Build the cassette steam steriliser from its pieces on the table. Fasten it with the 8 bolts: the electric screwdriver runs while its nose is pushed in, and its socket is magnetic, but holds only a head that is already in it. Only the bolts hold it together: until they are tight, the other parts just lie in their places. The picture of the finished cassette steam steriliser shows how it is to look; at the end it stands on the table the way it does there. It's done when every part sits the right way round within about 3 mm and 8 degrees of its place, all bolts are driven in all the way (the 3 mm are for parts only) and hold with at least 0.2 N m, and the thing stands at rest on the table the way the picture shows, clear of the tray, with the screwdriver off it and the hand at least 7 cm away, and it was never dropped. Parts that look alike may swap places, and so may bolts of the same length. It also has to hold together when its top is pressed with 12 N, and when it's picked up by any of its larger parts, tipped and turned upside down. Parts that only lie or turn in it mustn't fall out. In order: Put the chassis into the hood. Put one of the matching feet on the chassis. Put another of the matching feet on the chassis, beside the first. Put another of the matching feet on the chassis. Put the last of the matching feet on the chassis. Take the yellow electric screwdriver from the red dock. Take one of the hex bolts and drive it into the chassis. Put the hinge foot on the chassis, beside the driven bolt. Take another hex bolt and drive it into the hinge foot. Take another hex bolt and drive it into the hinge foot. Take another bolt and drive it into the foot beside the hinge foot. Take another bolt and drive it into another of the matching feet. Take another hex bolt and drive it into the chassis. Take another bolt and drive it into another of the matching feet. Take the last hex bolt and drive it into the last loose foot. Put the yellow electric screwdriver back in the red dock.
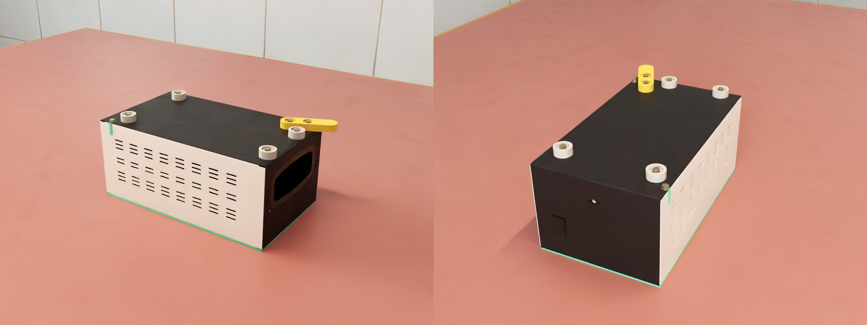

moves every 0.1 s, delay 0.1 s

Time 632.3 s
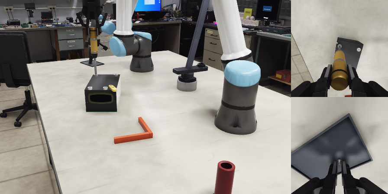C521 R409612699478597495520500402008 L442545557500600500598500519030

hold
hold
hold
hold
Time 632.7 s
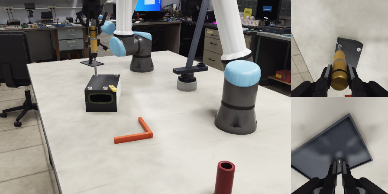C521 R409612699478597495520500402008 L442544557500600500598500519030

hold
hold
hold
R500500500500500500492
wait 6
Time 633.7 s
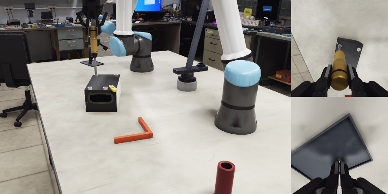C521 R409612699478597495520500402002 L442544557500600500598500519030

hold
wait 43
R500499499
R500496500
R500493498
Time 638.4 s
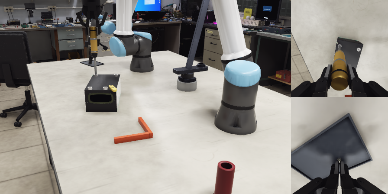C521 R409612699478597495520500402002 L442544557500600500598500519030

R499490493500501498500
R497487485500501496500
R494485476500501493500
R493485467499502490500
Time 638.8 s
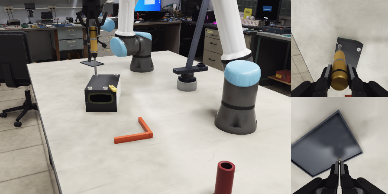C521 R408608695480598495519499402002 L442544557500600500598500519030

R493487458499503488500
R492490452499504487500
R492490448499504487500
R493491447498503487500
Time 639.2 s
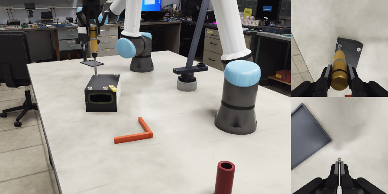C521 R404602675499600496513497401002 L442544557500600500598500519030

R494492446498503487500
R495493446498504486500
R497492447498504487500
R498492447498504487500
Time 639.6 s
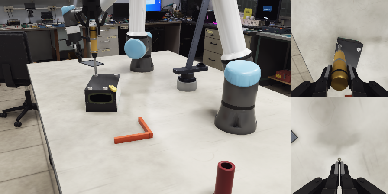C521 R402598652518598496507494400002 L442544557500600500598500519030

R499492446498504487500
R501493446498503487500
R503493445498503487500
R504493446498504487500
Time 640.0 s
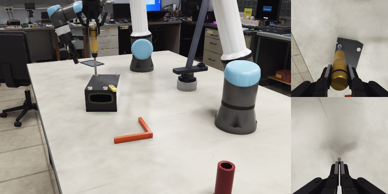C521 R402594629535593494502493400002 L442544557500600500598500519030

R506493445498504487500
R507493446498504488500
R509493447498504488500
R510492448498504488500
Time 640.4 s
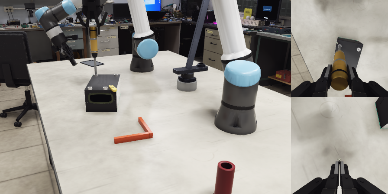C521 R405591605551586492495493400002 L442544557500600500598500519030

R511492447498504487500
R512492447498504487500
R514492446498504487500
R515493448498504488500
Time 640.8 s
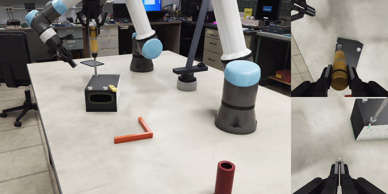C521 R411587583564576488489494401002 L442544557500600500598500519030

R517493449498504488500
R519493449498504488500
R520493449498504488500
R521493449499504487500
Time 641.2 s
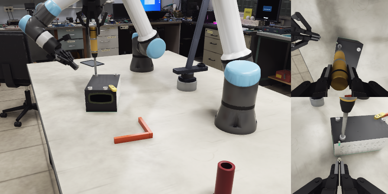C521 R419584560575564484483495402002 L442544557500600500598500519030

R522492451499504488500
R523493452498504488500
R524495455498504489500
R524498460499504490500
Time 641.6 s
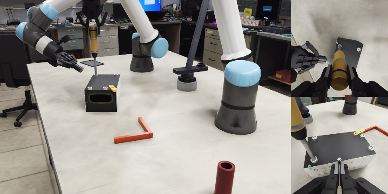C521 R428580542583552481479498402002 L442544557500600500598500519030

R524503467499503492500
R522508475499503494500
R519513484499502496500
R515515491
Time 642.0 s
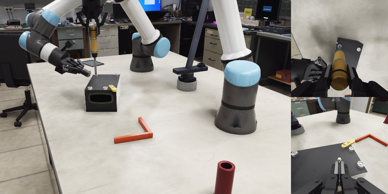C521 R440582527588542478475501403002 L442544557500600500598500519030

R512514495499501499500
R508510497
R505506499
R502503499
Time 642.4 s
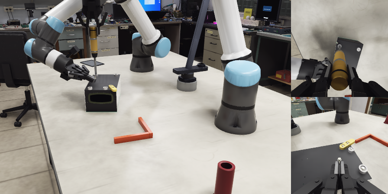C521 R445587524589540477474500403002 L442544557500600500598500519030

R500501499
R500501500
hold
hold
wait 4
